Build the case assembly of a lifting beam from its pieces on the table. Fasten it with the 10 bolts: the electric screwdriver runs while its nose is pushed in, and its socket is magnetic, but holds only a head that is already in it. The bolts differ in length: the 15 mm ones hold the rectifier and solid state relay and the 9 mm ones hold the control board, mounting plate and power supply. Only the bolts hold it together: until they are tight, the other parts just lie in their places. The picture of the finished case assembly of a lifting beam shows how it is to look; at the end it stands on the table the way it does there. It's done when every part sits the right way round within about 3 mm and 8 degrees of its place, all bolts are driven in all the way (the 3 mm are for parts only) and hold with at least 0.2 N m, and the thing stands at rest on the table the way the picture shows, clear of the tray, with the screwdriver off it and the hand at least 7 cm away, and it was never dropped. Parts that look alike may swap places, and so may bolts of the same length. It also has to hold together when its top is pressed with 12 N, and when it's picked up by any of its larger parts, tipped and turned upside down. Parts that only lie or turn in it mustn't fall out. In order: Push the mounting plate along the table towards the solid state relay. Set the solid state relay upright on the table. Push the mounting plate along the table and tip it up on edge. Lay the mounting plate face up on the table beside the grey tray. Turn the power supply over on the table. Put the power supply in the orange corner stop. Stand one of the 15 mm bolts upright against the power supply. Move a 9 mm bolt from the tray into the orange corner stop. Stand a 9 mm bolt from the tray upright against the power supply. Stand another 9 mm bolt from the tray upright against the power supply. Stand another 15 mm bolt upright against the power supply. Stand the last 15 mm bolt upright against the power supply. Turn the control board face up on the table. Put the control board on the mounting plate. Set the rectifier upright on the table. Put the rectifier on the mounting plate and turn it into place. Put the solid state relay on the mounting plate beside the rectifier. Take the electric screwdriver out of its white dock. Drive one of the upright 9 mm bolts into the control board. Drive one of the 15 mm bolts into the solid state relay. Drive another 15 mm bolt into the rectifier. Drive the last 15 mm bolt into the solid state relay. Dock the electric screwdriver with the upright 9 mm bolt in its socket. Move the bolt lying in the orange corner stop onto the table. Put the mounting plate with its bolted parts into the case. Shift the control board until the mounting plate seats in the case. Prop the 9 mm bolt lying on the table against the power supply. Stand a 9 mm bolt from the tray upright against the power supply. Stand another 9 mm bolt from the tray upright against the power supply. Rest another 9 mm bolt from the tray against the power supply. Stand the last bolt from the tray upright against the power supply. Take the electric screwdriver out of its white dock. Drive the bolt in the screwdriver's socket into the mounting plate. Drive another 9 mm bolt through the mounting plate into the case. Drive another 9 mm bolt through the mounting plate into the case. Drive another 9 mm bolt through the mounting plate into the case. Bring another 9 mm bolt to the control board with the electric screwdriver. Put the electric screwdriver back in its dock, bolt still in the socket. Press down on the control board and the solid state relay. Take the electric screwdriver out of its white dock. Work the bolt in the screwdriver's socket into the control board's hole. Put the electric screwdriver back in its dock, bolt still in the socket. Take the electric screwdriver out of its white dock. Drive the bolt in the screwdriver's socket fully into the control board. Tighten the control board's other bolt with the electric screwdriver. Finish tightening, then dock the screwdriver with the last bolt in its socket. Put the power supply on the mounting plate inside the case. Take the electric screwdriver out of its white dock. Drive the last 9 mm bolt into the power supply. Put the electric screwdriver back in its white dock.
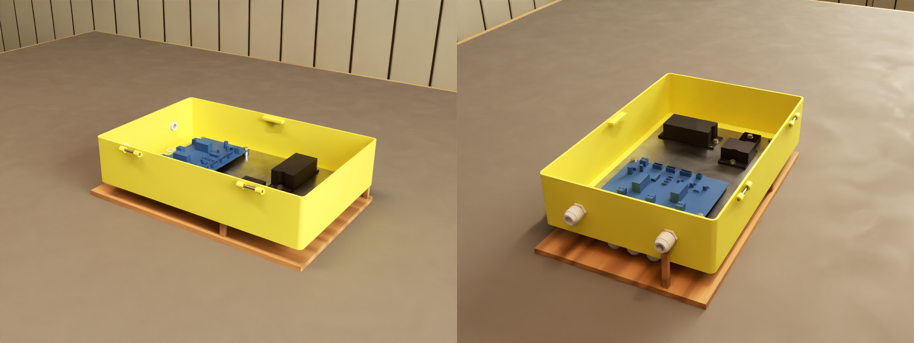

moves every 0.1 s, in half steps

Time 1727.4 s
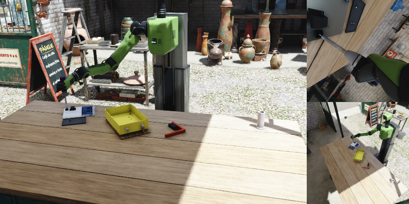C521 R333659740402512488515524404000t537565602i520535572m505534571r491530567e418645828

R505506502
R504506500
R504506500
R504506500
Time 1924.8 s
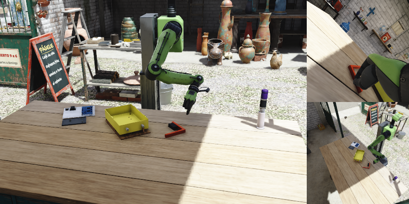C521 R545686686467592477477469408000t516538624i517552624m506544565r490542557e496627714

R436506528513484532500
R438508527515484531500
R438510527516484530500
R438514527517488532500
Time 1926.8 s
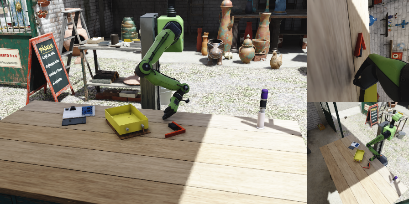C521 R512699699427568495505499400000t516539624i517553625m506544565r490542557e482627722

R500504500
R500506500502498499500
R500506500502500499500
R500506500
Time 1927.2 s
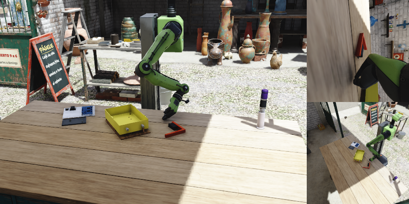C521 R512700699428569495506500400000t516539624i517552624m506544565r490542557e482627723

R501506502500502500500
hold
hold
R500500500
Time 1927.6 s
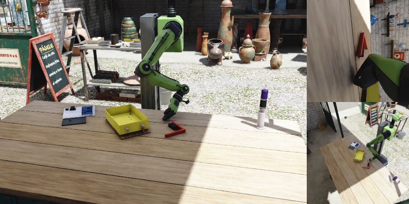C521 R512701699428569496505500400000t516539624i517552624m506544565r490542557e482627723

hold
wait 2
Rt500502499i500498499
R500500500t500499500i500501500
Rt500498500i500502500
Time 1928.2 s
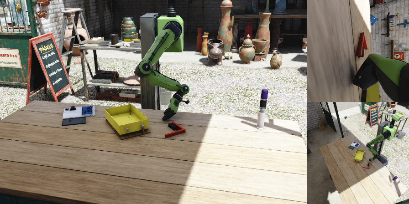C521 R512701699428569496505500400000t516538624i517553624m506544565r490542557e482627723

Rt500498500i500502500
hold
Ri499502500
Ri499503500m500501503r500499504
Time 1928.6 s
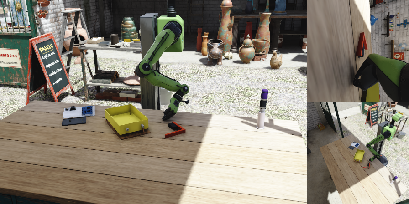C521 R512701699428569496505500400000t515536624i517555624m506544565r490542557e482627723

Rt500499500i499503501m500500504r500499505
Ri500503501r500499505
Ri500502501m500500502r500499505
Rm500500502
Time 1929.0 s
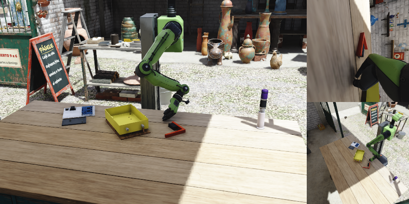C521 R512701699428569496505500400001t515535624i516558625m506544569r490541563e482627723

Rt500497500i499503500m500500502
Rm500500502r500500501
Rm500500502
Rm500500502
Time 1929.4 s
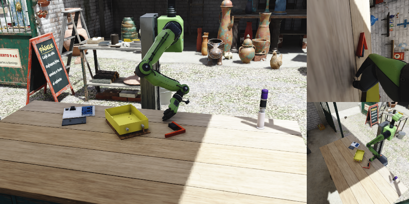C521 R512701699428569496505500400005t515532624i515561625m506544572r490541566e482627723

Rm500500502
hold
Rm500500501
Rm500499501
hold
R500496500
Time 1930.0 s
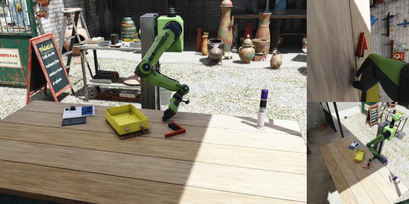C521 R512701699428569496505500400005t515532624i515561625m506543574r490541566e482627723

R500492500500498500500
R501486502500496500500
R501484502500494500500
R496480502498492501500
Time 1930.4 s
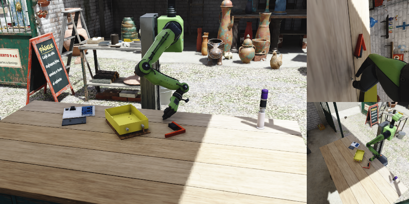C521 R512698699428569493509500400005t515532624i515561625m506543574r490541566e482625722

R489476501498490501500
R489480501498492501500
R494490501
R498496501500498500500
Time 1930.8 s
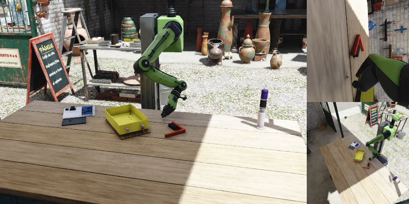C521 R510695699428568489513499401005t515532624i515561625m506543574r490541566e480620719

hold
R500500500
hold
hold
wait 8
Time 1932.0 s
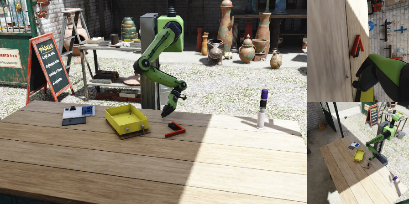C521 R510695699428568489514499401005t515532624i515561625m506543574r490541566e480620719

hold
hold
hold
hold
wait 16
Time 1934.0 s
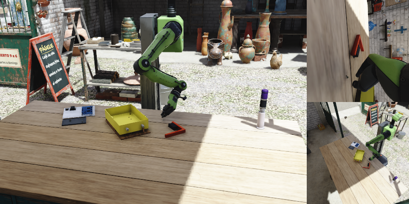C521 R510695699428568489514499401005t515532624i515561625m506543574r490541566e480620719

hold
hold
hold
hold
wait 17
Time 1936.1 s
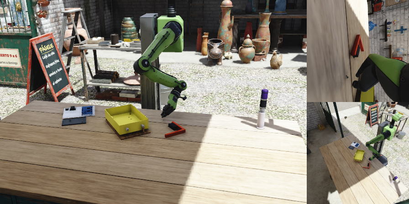C521 R510695699428568489514499401005t515532624i515561625m506543574r490541566e480620719

hold
hold
hold
hold
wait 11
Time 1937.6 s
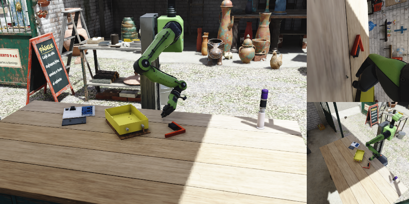C521 R510695699428568489514499401005t515532624i515561625m506543574r490541566e480620719

hold
hold
hold
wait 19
R501494502
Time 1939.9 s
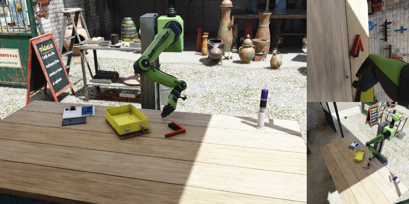C521 R510695699428568489514499401005t515532624i515561625m506543574r490541566e480620719

R501486502496500502500
R510480498496496500500
R527482492497492495500
R549484486498488487500
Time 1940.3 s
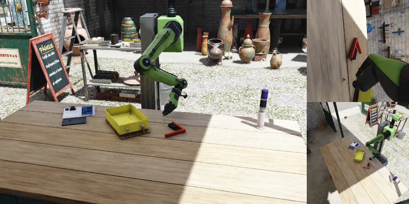C521 R514692698430570485518496402005t515532624i515561625m506543574r490541566e481618717

R568488481499484483500
R576490482502482481500t500491500i500509500
R552494489502486486500t500486500i500514500
R521496497
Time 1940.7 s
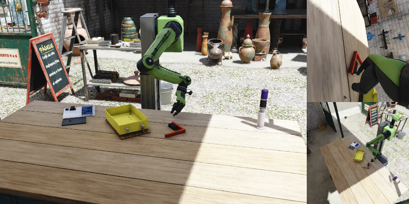C521 R526690695440577479527495404020t515522624i515571625m506543574r490541566e486617713

hold
hold
hold
hold
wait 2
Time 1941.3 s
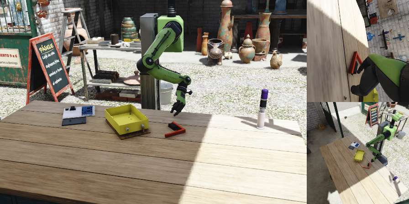C521 R526690695440577479527495404026t515518624i515575625m506543574r490541566e486616712

R502500499
R519502498502496495500
R547506496504490485500
R580506495507484472500
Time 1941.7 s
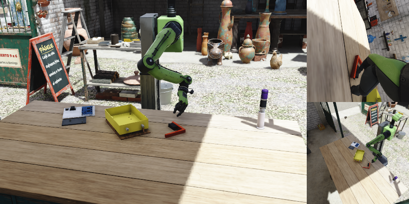C521 R533691694447582478531495405026t515518624i515575625m506543574r490541566e487616712

R611504496511478462500
R639496499512470455500
R659484504514466449500
R670468513515462447500
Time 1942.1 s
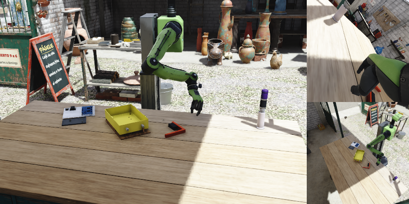C521 R563690695480596478548490413026t515518624i515575625m506543574r490541566e493617709

R670454522516458444500
R660440529515458447500
R644430534513460452500
R621428536511464457500
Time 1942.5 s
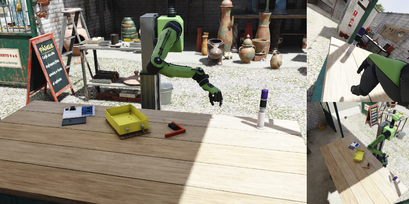C521 R596678702519597488566478428026t515518624i515575625m506543574r490541566e500617705

R598434533510468464500
R570450527506476475500
R542468518504486485500
R519486508501494493500
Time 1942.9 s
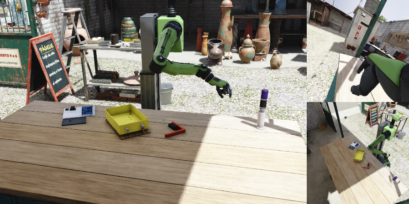C521 R608668707536593496571470437026t515518624i515575625m506543574r490541566e504614703

R507496501501498497500
R502500499
hold
hold
B500500499
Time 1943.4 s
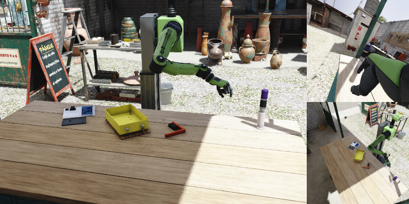C521 R609668707536593496571470437026t515518624i515575625m506543574r490541566e504614703

R496500497501502502500 B500500489
R488500488502506504500 B500500475
R478500477503510505500 B500500465
R479500479501510506500 B500500469
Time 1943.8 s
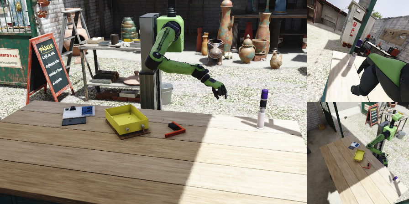C521 R597668698533594493564472428026t515518624i515575625m506543574r490541566e498608701

R494500492499502503500
R512498512499494498500 B496500497
R524498522497490495500 B489500502
R518498520497492495500 B480500501
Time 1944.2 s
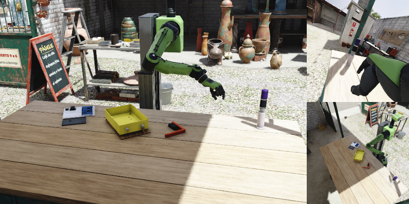C521 R596669699534594493565471430026t515518624i515575625m506543574r490541566e493610703

R506498513 B473500500
B466500500
B459500500
B452500500
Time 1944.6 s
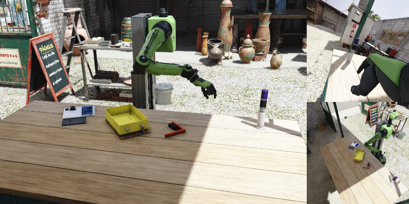C521 R582669704535593493566470431026t515518624i515575625m506543574r490541566e479615709

B446500500
B441500500
B437500500
B433500500
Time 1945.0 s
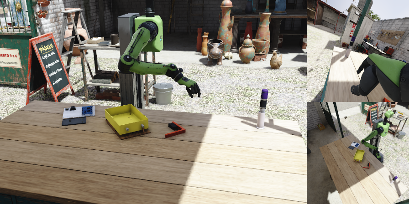C521 R558668711536593493566470431026t515518624i515575625m506543574r490541566e456615715

B429500500
B426500500
B425500500
B425500500
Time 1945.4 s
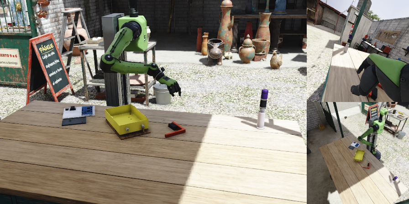C521 R532668718536593493566469431026t515518624i515575625m506543574r490541566e427615723

B425500500
B426500500
B427500500
B429500500
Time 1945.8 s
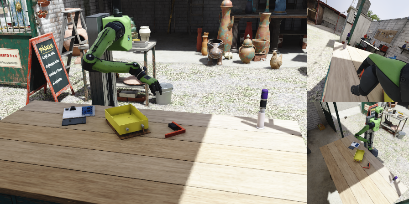C521 R499668727536593493566469431026t515518624i515575625m506543574r490541566e397615731

B432500500
B437500500
B442500500
B447500500
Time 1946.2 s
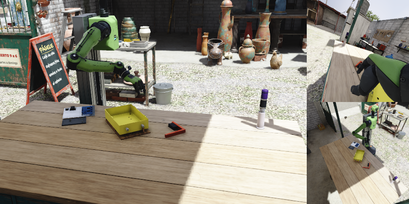C521 R474668734536593493565469431026t515518624i515575625m506543574r490541566e372615738

B453500500
R500500500 B460500500
B466500500
B473500500
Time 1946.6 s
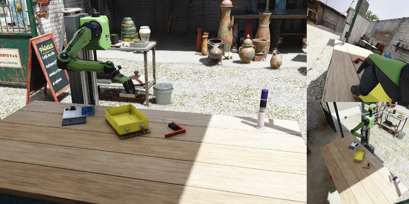C521 R458668738536593493565469431026t515518624i515575625m506543574r490541566e355615742

B481500500
B490500500
B496500498
R500502496501500502500 B500500490
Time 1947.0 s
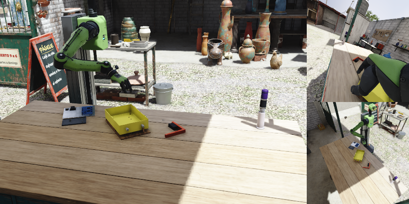C521 R454668739536593493565470431026t515518624i515575625m506543574r490541566e349615744

R490500487502504504500 B500500476
R476500478503510505500 B500500461
R467502473503516507500 B500500448
R476522500503514505500 B501500438
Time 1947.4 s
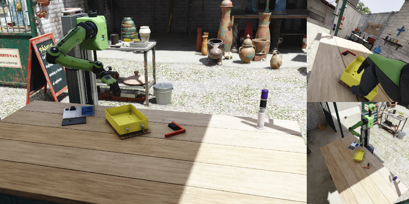C521 R434669726530595488552473419026t515518624i515575625m506543574r490541566e340605742

R490538529504510503500 B500500430
R494538543506506504500 B500500424
R491526533506504504500 B500500422
R492516521505504502500 B500500422
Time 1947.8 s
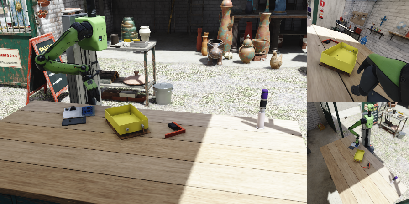C521 R403676724525596485529477407026t515518624i515575625m506543574r490541566e314621763

R500508509 B500500426
R503498496500498500500 B500500432
R504486485496496500500 B500500441
R502474472493496499500 B500500452
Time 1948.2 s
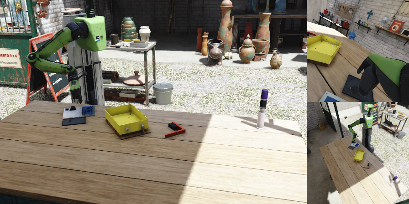C521 R377675720522595479512476404026t515518624i515575625m506543574r490541566e295620776

R497464461491496500500 B500500465
R493460461494492501500 B500500479
R514474482496486497500
R534490502496484495500
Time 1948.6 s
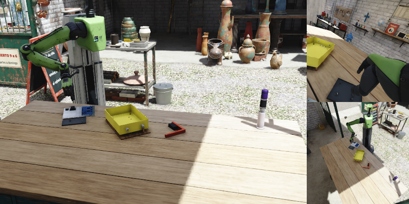C521 R370669714524594476514472405026t515518624i515575625m506543574r490541566e288605772

R535498508494490496500
R520498506495494498500
R511500504
R504500500
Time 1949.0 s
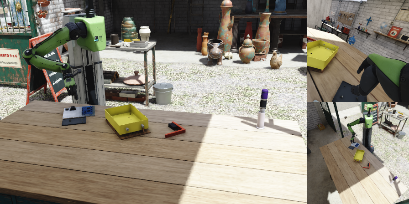C521 R375668715526593475517470406026t515518624i515575625m506543574r490541566e290614776

hold
hold
hold
hold
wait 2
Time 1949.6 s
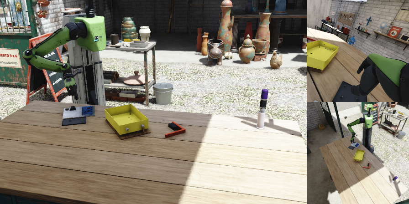C521 R375668715526593474517470406026t515518624i515575625m506543574r490541566e290615776

hold
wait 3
R499502503501500502500
R492510511502502508500
R483520521502506514500
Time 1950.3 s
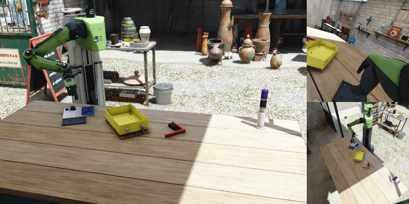C521 R374669716524594475517470406026t515518624i515575625m506543574r490541566e290615777

R476530533505508520500
R472536544509508524500
R468540555511508528500
R467540562515508531500
